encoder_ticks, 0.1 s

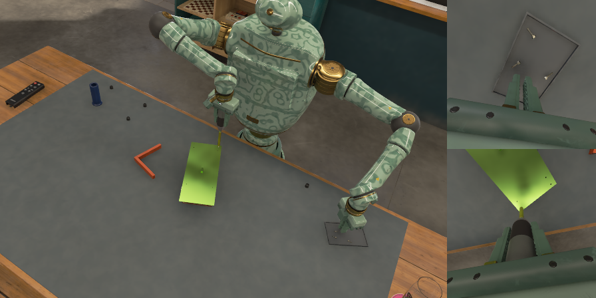R joints 125 21 -111 126 127 -79 120, 341 -57 976, -2 1 -100, 0 -100 -1, 33. L joints 83 84 -104 94 105 -70 166, 387 525 789, 0 0 -100, 72 69 1, 8. Torso joints 289. Base. Camera 1310 432 1930, -63 -30 -71, -51 85 9
3472,2287,781,3486,3498,1149,3410,33,2994,3000,863,3122,3240,1247,3935,8,289,0,0,2048

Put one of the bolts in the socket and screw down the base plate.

3472,2288,780,3487,3497,1150,3411,23,2994,3000,863,3123,3240,1248,3935,9,289,0,0,2048
